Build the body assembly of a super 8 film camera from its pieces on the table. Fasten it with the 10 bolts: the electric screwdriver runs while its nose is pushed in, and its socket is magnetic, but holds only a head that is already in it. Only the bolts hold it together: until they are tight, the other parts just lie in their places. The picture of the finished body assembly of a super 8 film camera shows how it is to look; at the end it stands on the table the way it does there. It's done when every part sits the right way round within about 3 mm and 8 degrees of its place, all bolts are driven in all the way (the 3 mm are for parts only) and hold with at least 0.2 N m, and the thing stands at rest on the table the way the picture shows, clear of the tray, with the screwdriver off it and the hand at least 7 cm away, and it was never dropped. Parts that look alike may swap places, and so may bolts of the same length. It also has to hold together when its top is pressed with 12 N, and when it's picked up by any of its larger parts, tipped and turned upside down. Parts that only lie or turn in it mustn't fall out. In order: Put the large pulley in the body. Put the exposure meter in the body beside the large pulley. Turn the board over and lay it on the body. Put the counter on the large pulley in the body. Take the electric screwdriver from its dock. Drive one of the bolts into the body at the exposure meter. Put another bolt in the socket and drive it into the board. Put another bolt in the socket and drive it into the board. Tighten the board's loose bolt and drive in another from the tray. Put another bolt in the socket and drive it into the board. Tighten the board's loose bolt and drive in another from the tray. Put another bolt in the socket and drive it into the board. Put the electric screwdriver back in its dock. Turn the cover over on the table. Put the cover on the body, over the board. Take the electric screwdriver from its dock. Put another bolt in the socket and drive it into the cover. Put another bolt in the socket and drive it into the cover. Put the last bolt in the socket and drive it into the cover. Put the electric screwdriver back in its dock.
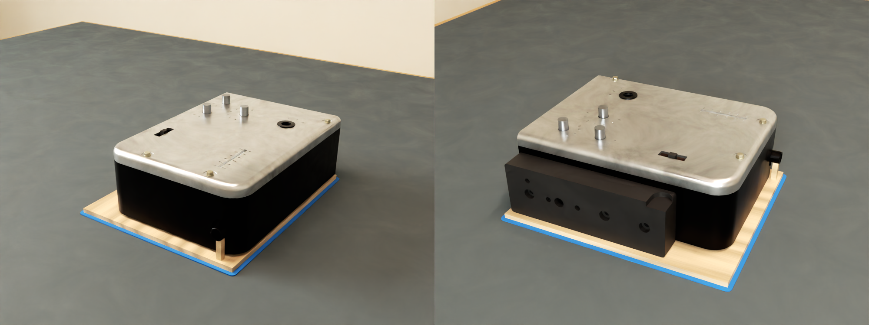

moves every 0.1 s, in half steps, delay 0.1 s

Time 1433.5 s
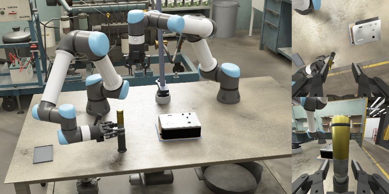C525 R464726644595501530530500405056 L486666671500600500599500487059

R443504482
R440502479
R446500481
R460500487
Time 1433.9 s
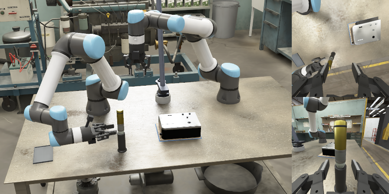C525 R452727640595501530530500405056 L486666671500600500599500487059

R476500492
R488500496
hold
hold
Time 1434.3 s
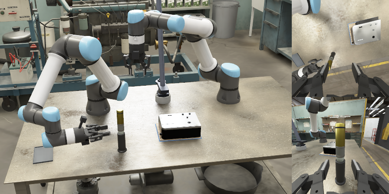C525 R447727639595501530530500405056 L486666671500600500599500487059

hold
R500500500
hold
hold
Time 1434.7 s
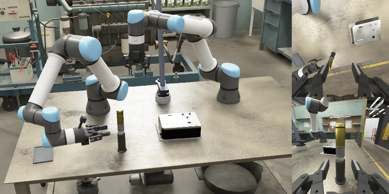C525 R447727639595501530530500405056 L486666671500600500599500487059

hold
hold
hold
hold
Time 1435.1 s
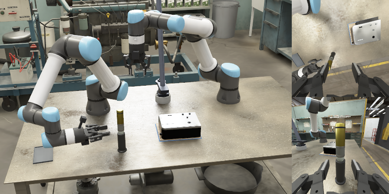C525 R447727639595501530530500405056 L486666671500600500599500487059

done
